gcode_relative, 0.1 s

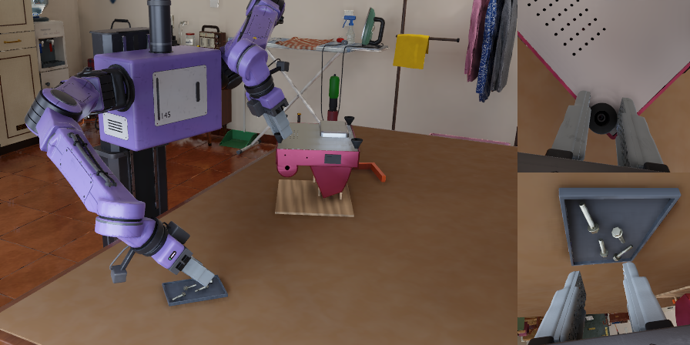R 610 -398 47, 20 68 -71, -96 28 0, 38. L 475 17 222, 12 48 -87, 96 -26 -1, 28. Base. Camera 1325 -1069 587, -61 72 -33, 76 65 1

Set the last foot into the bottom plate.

T2 G91 G1 X-0.8 Y-0.6 Z-3.0 A0.0 B0.0 C0.0 S24.0
